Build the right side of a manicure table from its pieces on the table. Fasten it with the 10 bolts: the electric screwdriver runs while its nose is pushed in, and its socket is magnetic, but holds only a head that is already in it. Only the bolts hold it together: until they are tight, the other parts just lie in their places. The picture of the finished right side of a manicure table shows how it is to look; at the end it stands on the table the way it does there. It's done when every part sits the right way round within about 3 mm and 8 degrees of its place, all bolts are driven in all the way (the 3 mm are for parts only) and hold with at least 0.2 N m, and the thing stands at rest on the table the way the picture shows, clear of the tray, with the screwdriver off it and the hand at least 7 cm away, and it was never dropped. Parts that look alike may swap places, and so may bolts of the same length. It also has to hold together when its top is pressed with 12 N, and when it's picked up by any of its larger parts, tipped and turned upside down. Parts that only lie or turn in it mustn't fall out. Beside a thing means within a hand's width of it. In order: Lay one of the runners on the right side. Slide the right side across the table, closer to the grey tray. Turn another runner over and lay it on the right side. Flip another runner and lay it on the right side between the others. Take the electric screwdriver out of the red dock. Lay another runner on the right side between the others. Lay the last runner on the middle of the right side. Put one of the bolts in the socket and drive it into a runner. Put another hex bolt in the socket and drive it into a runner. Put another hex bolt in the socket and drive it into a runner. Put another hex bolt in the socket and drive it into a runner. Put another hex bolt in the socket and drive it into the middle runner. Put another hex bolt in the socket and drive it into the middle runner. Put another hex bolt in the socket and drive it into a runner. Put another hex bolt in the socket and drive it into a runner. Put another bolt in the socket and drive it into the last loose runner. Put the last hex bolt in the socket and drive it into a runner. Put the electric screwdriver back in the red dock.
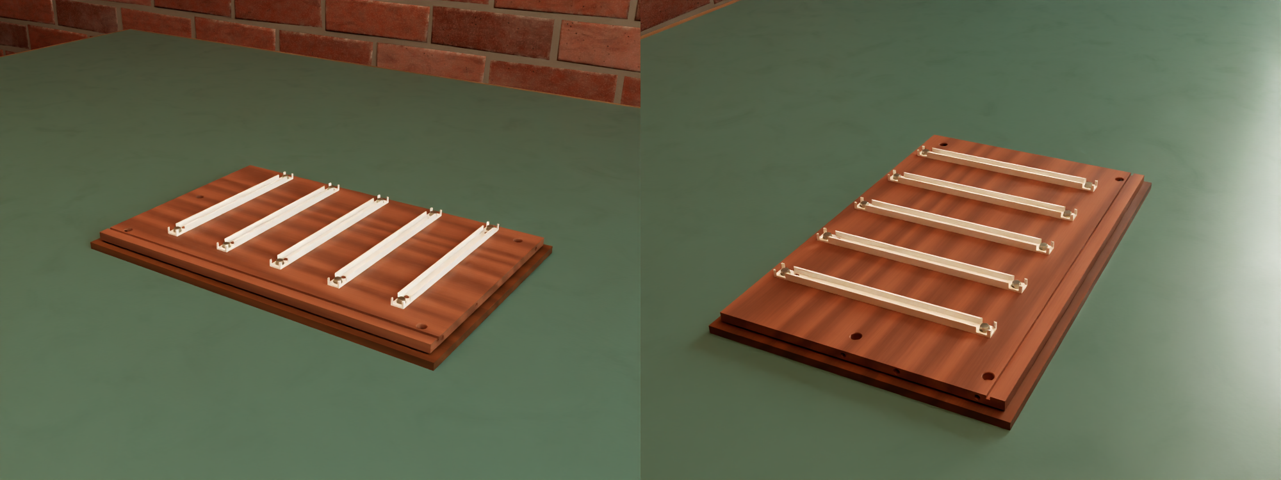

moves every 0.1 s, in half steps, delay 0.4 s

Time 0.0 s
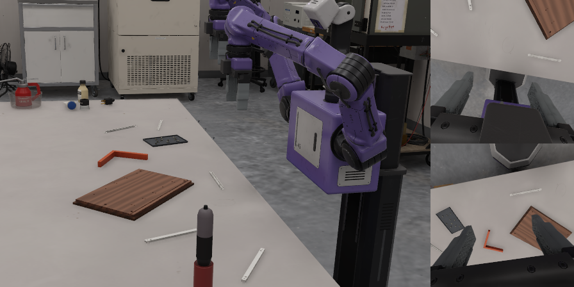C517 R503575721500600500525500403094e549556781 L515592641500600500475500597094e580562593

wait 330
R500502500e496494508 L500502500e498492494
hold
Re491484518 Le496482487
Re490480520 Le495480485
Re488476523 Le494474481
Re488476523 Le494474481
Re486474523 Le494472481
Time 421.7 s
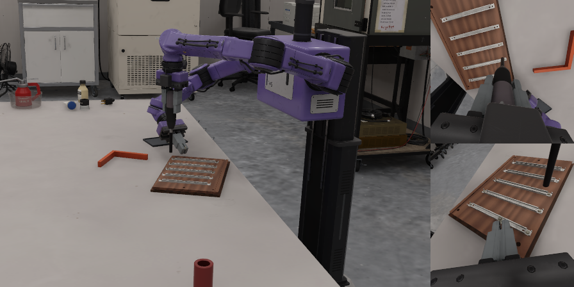C517 R476654735547547426416500446003e490612848 L467613715500600500414500552032e535558666

R497482511490500495500 L520444578500502500500
L516460558
R500496500499500498500 L508476533
L505488515
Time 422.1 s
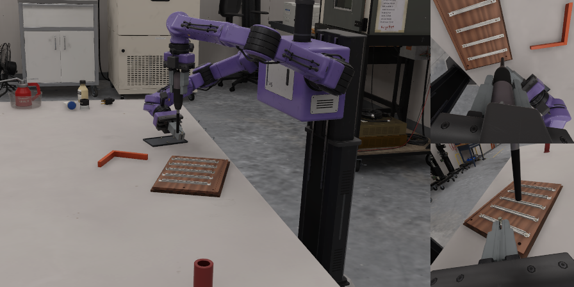C517 R474644742551530419416500446003e493611853 L471602734500600500415500553032e533552676

hold
hold
hold
hold
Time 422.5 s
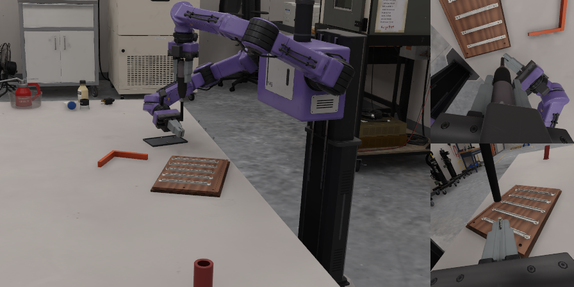C517 R473643742551528419416500446003e493611853 L473597741500600500416500554032e532549682

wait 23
L500500500
L500504500
L500510500
L501518502
L500524500
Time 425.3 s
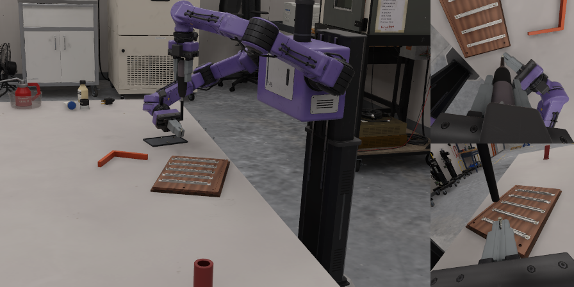C517 R473643742551528419416500446003e493611853 L473597741500600500416500554032e532549682

L502528499
L502528499
L502524499
L502518499
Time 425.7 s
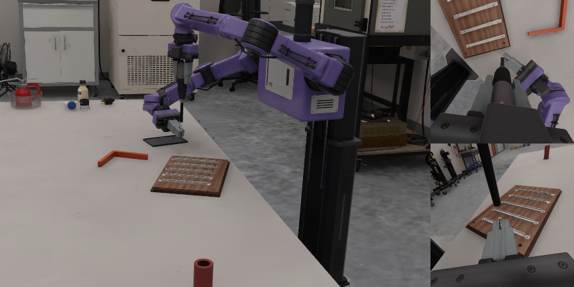C517 R473643742551528419416500446003e493611853 L473599741500600500416500554032e532550681

L503512501
R500500500497500499500e506510498 L503508501
R502498499487500493500
R502498499479500488500
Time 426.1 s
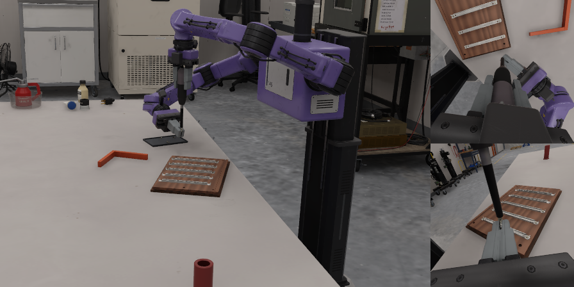C517 R473643742551528419416500446003e493611853 L473604741500600500416500554032e531553680

R503498497474500485500
R503496495472500484500
R503496495472500484500
R503496495471500482500
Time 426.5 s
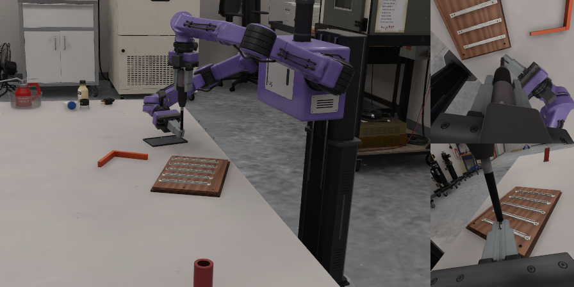C517 R473643742552522417416500446003e494614853 L474605742500600500416500554032e531553680

R503496497471500482500
R503496497474500483500e514538477
R503498497482500489500
R501498497492500496500 L500502500
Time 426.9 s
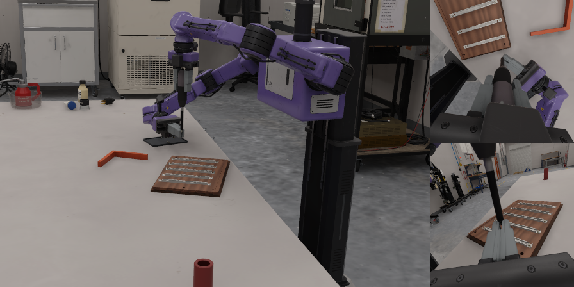C517 R474643741554503416416500446003e496619850 L474605742500600500416500554032e531553680

R500498500508500506500 L500506500
R501498502521500512500 L500510500
R501498502518500511500 L502510499
hold
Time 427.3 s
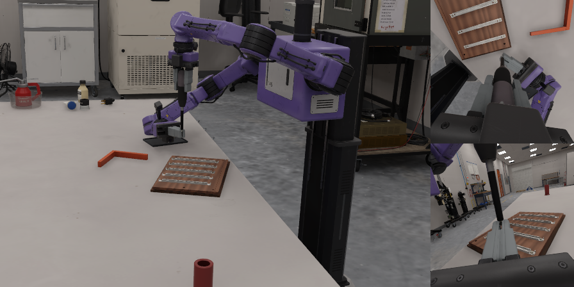C517 R474643741553489416416500446003e498624847 L474605741500600500416500554032e531553680

hold
L501504502
hold
L499504504
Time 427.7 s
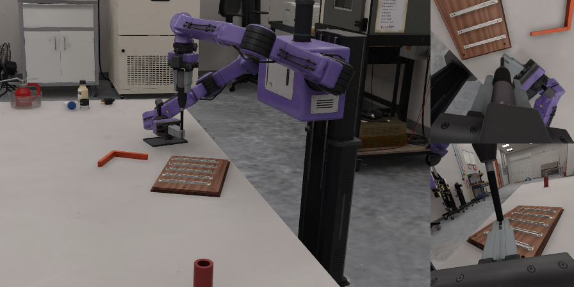C517 R474643741554500416416500446003e496620850 L474606741500600500415500553032e531554680

hold
L496504501
R500500500500500500500 L502498499500500500500
L502498499
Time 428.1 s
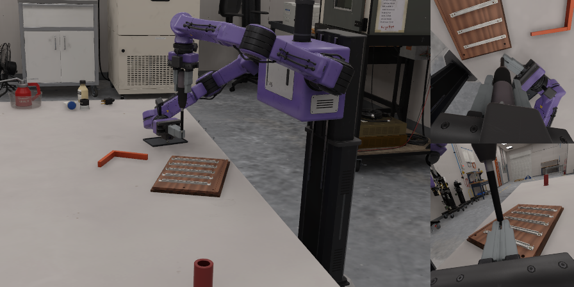C517 R474643741553501416416500447003e496620850 L474606742500600500415500553032e530554680

hold
hold
hold
R500498500
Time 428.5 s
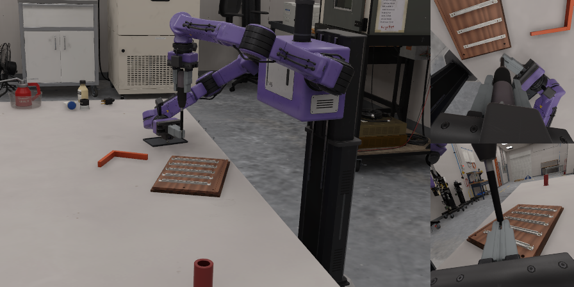C517 R474643741553501415415500447003e496620850 L473606742500600500415500553032e530553680

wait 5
R501498502500500500514
R501498502500500500508
hold
R502500499
L502496499
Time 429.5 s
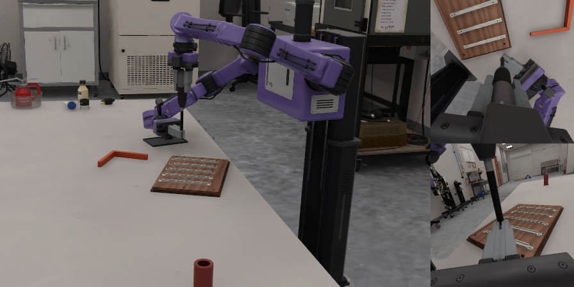C517 R474643741553501415415500447002e496620850 L473606742500600500415500553032e530553680

hold
R501500502 L502494499
R493502513 L504492492
R485502526499500503500 L505492484
R480506538496500514500 L504494465
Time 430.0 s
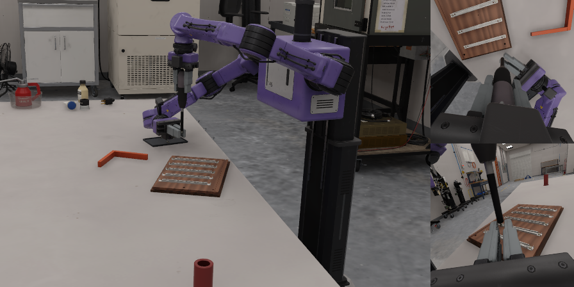C517 R474643741553501415415500447010e496620850 L474606742500600500415500553032e530554680

R480508544494498529500 L500500446
R487510546489496554500 L488512422
R493512546487492578500 L478524402
R502512546482488596500 L471530387
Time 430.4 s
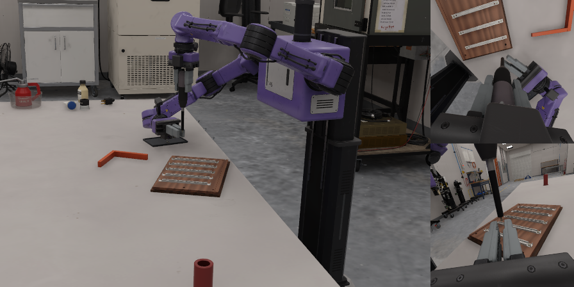C517 R472644745553501415415498447010e496619851 L474605739500600500415500553032e531553678

R502514546481482607500e507456542 L469532380
R502512547480474611500 L468532376
R501512550481466613500 L467532374501502502500
R501512550482458610500 L470534377
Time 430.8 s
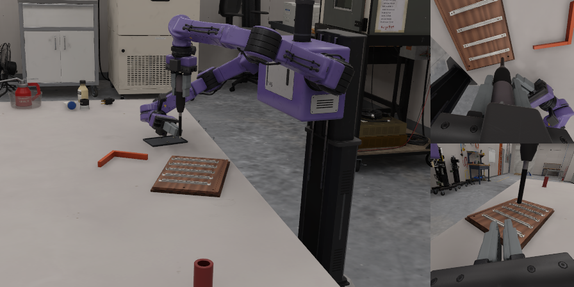C517 R470646752553516417425462445010e497615856 L471608724500600500415500553032e535555669

R499512551483452608500 L472536385
R499512551485446605500 L478538404
R499512551486442603500e509456529 L481536426
R499510551489436598500 L488532455
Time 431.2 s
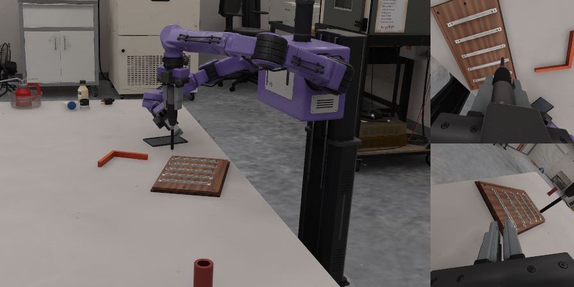C517 R470648761549539422475421444010e499608863 L466614703500600500416499554032e539558661

R498510553492430595500 L495526478
R498510553495424590500 L498516492
R498510553496420587500 L499508498
R498508553498414582500
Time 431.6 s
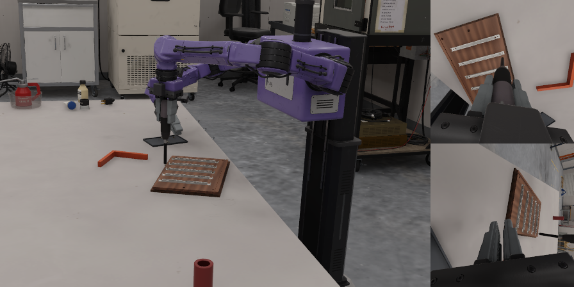C517 R470650769542561433542421455010e501601868 L463621689500600500416500554032e540562657

R497508551502410579500
R498508553506406573500 L502500499
R498508555509404568504
R496506556511400562500
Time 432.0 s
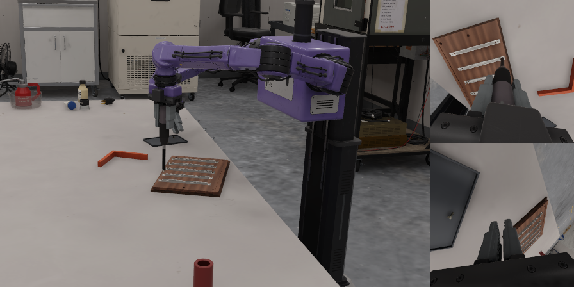C517 R469652778533579448589456489010e503596871 L462623688500600500416500554032e540563657

R495504556513398557497
R494504554518396551500
R496506554521394546500
R497508551523396539500
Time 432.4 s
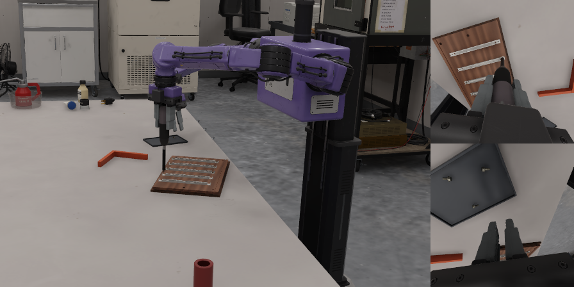C517 R469653787521592466591494541014e505592874 L462624688500600500416500554032e540563656

R498510549525402532500
R498516540522420523500
R497524530519440515500
R498528520511464509500
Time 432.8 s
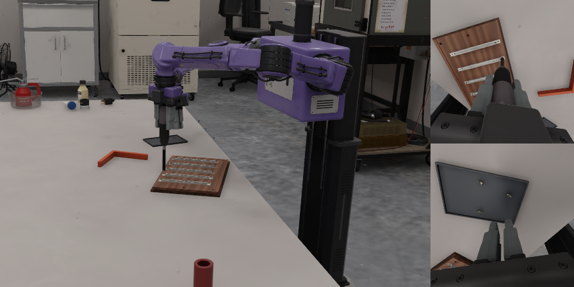C517 R468654796509599486550508586011e506590875 L462624688500600500416500554032e540563656

R501528510
R501522504
R503514501
R502508499
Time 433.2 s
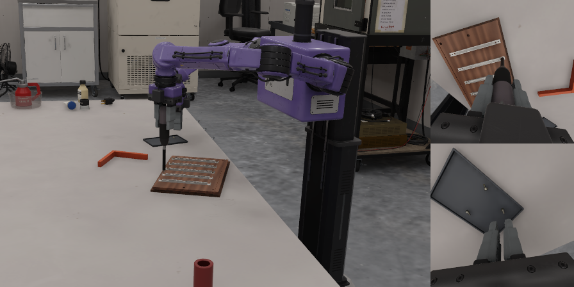C517 R467657802501600499511501599011e506590875 L462624688500600500416500554032e540563656

R500504500
hold
hold
R500500500
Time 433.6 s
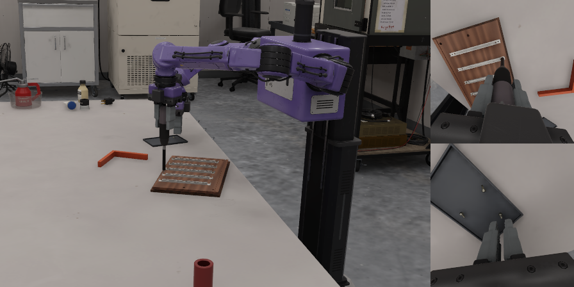C517 R467660803500600500509500600011e506590875 L462624688500600500416500554032e540563656

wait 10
R498502501 L501500502
R496504501502498499500 L500502506
R490510501e496514495 L500506508
R484516503502494499500 L502510506
R482520503 L501510504
R486520502500496500500 L501510502
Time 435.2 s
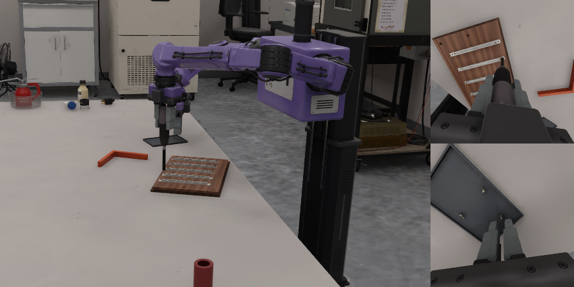C517 R467661802500600500509500600011e506591875 L462624688500600500416500554032e540563657

R489516499 L500506500
R496512499500498500500 L502504499
L502504499
hold
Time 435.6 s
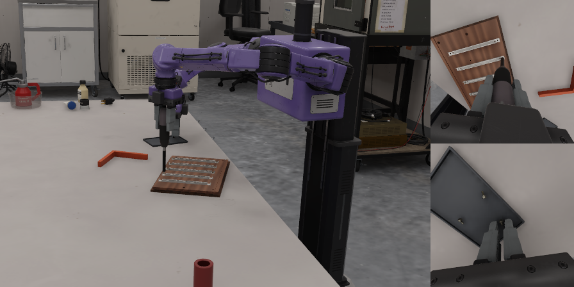C517 R464664803500600501507499600011e505593874 L462626689500600500416500554032e540564657

R500502500 L500504500
hold
hold
hold
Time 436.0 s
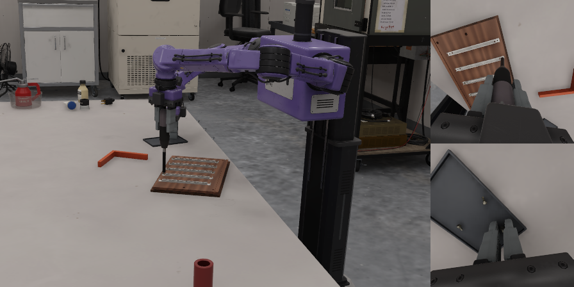C517 R463666803500600501505499600011e505594873 L463626689499600500416499554032e540564656

hold
hold
hold
R500502500500500500497
hold
R500502500500500500497
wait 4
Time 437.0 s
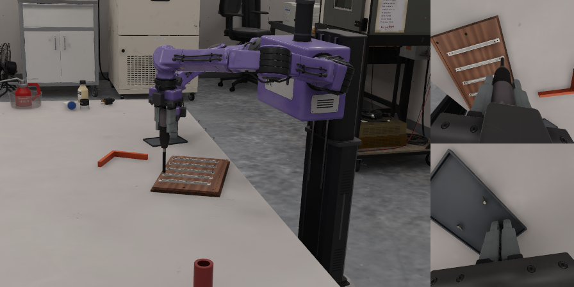C517 R463666803500600501505499600006e505594873 L463626689499600500416499554032e540564657

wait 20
R500498500 L500500500
R498492501 L500494500
R493488498 L499494498
R487484493
R484490490
R484500490 L501498497
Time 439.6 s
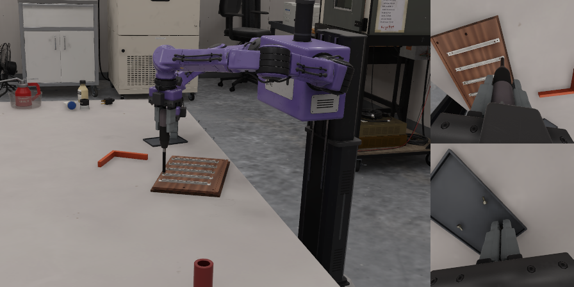C517 R463665803500600501505499600006e505594873 L463626689499600500416500554032e540564657

R489510493 L500502500
R495512497 L500506500
R500510500
R501506502498500501504 L503504501
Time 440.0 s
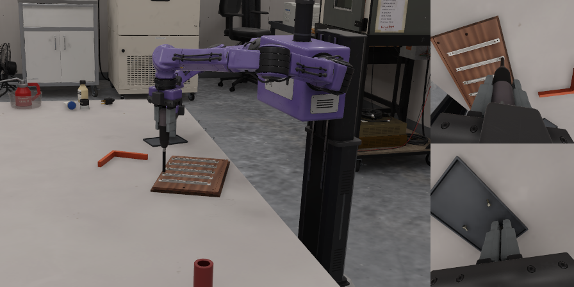C517 R461664801500600501505499600006e503595872 L462626689500600500416500554032e540564657

hold
hold
R502498499 L500504500
R504498499
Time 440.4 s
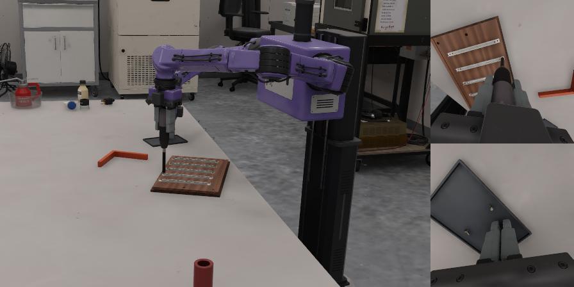C517 R460665801500600501505499600010e503596872 L462626689499600500416500554032e540564657

R510496499
R516498499
R520500498
R520504498
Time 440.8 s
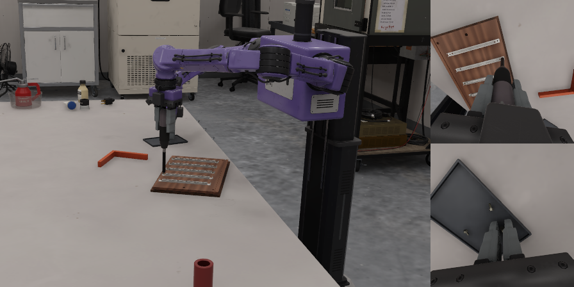C517 R461665801500600500505500600010e503595872 L462626689499600500416500554032e540564657

R514504498
hold
hold
hold
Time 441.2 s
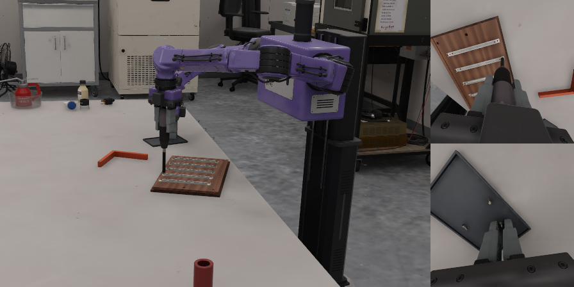C517 R464665801500600500505500600010e504594873 L462626689499600500416499554032e540564657

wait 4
R500500500
hold
R500500500500500500497
hold
hold
R500500500500500500497
hold
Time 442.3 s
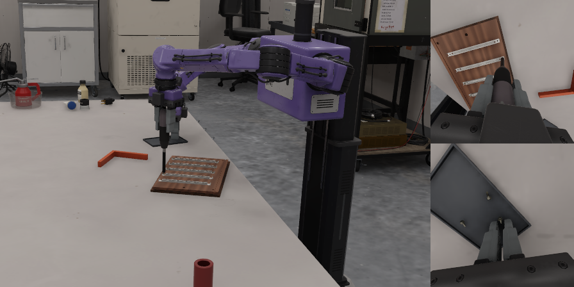C517 R465666801500600500505500600010e504594873 L462626689499600500416500554032e540564657

hold
hold
hold
R500500500500500500509
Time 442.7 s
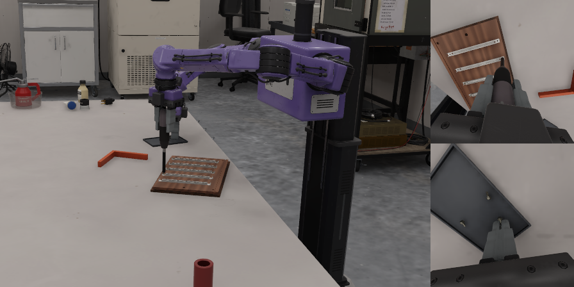C517 R465666801500600500505500600002e504594873 L462626689499600500416500554032e540564657

hold
hold
hold
hold
hold
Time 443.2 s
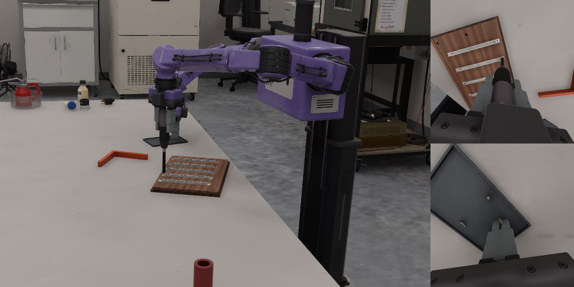C517 R465666801500600500505500600002e504594873 L462626689499600500416500554032e540564657

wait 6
L500500500
L500494500
L501494502
hold
L503496501
R500500500 L503500501
L502502499
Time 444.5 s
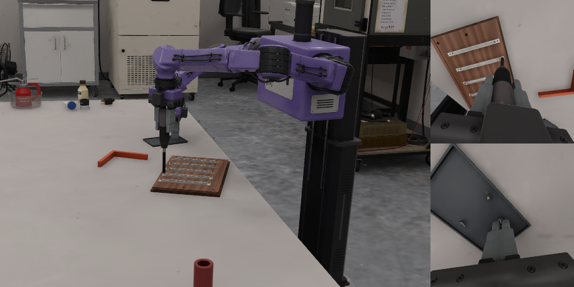C517 R465666801500600500505500600003e504594873 L462626689500600500416500554032e540564657

L500504500
L500504500
hold
hold
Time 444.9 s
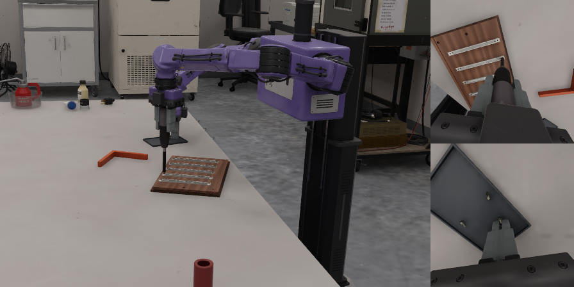C517 R465666801500600500505500600003e504594873 L463626689499600500416500554032e540564656

hold
hold
hold
hold
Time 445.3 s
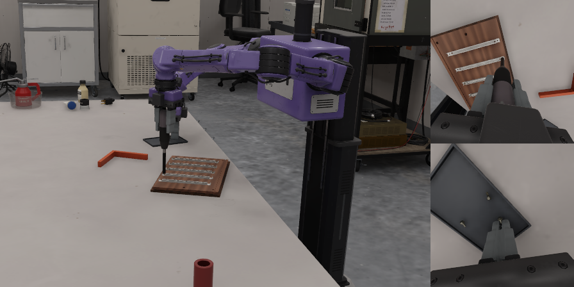C517 R464666801500600500505500600003e504594873 L463627689500600500416500554032e540564656

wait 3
R500496500 L500500500
R500488500 L500502500
R501476497500502500500 L500506500
R503460495500506500500 L501508502
R503456489497518497500 L501512502
R504462478494538494500e497502497 L501518502
R506476465490562488500 L500518500
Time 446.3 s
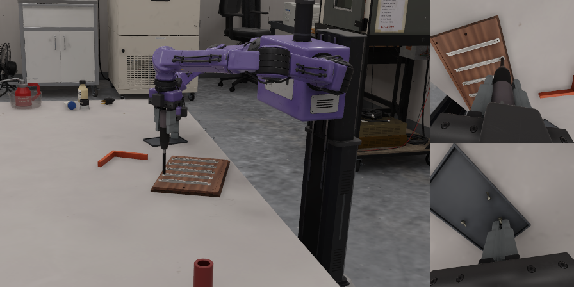C517 R464664801500600500506500600003e504594873 L463627689500600500416500554032e540565657

R510490451486584483500 L500516500
R511496440485600478500 L500514500
R511498436485610473500
R511498434486612469500e484520484
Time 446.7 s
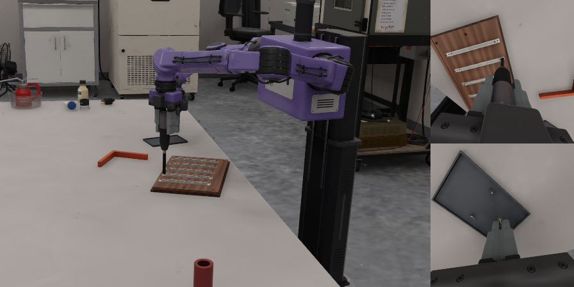C517 R465657798503600496524503597003e504593873 L463628689499600499416500554032e539565657

R513498433489612464500
R512498431491612459500
R508496432495610456500
R508498432498608453500e483518478
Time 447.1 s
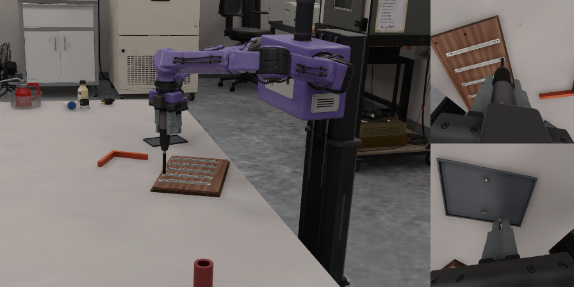C517 R468657788510598484576503565003e501595870 L463628689499600499416500554032e540565657

R508498432498608448500
R512498431502606445500
R512498431502604441500e485518478
R513498433506600437500
